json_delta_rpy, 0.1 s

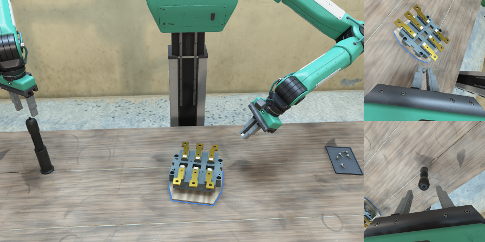R 407 -546 269, 0 0 -100, -50 -86 0, 58. L 447 157 173, -7 -56 -83, -92 -29 28, 11. Camera 1298 -93 864, -80 4 -60, 5 100 0

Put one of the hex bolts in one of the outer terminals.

{"right": {"position": {"x": 0.0, "y": -0.3, "z": -0.2}}, "left": {"position": {"x": 0.5, "y": -20.4, "z": -7.1}, "rotation": {"roll": -1.3, "pitch": -3.8, "yaw": -3.1}, "grip": 0.00}}
